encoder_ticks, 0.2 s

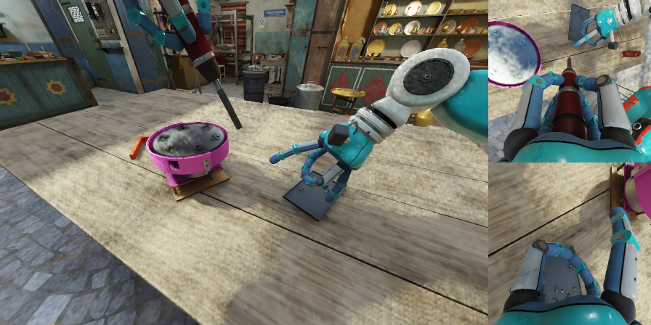R joints 37 31 -39 98 72 -80 52, 419 -78 91, -7 56 -83, 100 0 -8, 0, tips 0 -4 111, 75 0 122, 0 6 111, -75 0 122. L joints 103 64 -86 117 -65 57 -6, 401 107 325, 4 -41 -91, 24 -88 41, 23, tips 0 19 122, 20 0 122, 0 -18 122, -16 0 123. Torso joints 468. Base. Head 7 37. Camera 163 11 316, 79 10 -60, 13 -99 0
2464,2395,1605,3167,2866,1143,2644,0,0,-4,111,75,0,122,0,6,111,-75,0,122,3217,2773,1065,3376,1306,2698,1974,23,0,19,122,20,0,122,0,-18,122,-16,0,123,468,0,0,2048,2130,2465

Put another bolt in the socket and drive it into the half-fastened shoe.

2416,2401,1651,3181,2930,1178,2606,0,0,2,105,76,0,122,0,-5,102,-75,0,122,3143,2798,1107,3444,1253,2600,1809,8,2,-3,109,-16,-3,96,9,17,97,11,-4,104,468,0,0,2048,2129,2465
